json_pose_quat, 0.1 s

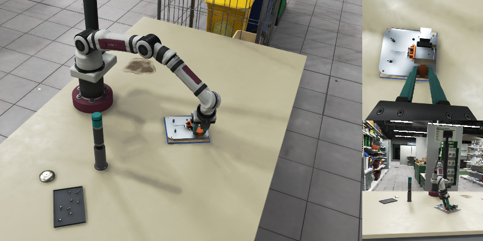R 493 -21 797, -18 34 -92, 88 48 0, 28. Camera 786 -1160 1820, -24 73 -64, 93 36 7
{"arm": {"position": [0.493, -0.021, 0.797], "rotation": [0.171, -0.500, -0.843, -0.103], "gripper": 0.028}}

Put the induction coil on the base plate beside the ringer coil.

{"arm": {"position": [0.492, -0.022, 0.796], "rotation": [0.161, -0.498, -0.847, -0.093], "gripper": 0.000}}
